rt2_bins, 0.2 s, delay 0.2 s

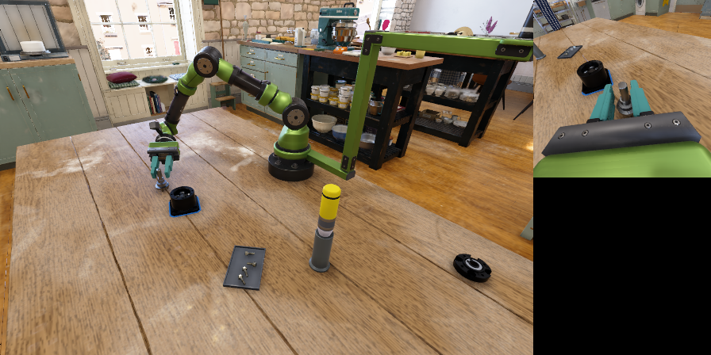R 419 -160 59, 48 82 -32, 86 -50 1, 30. Camera 601 621 494, -53 -67 -52, -79 61 1

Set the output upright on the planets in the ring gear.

0 128 128 129 87 151 134 173
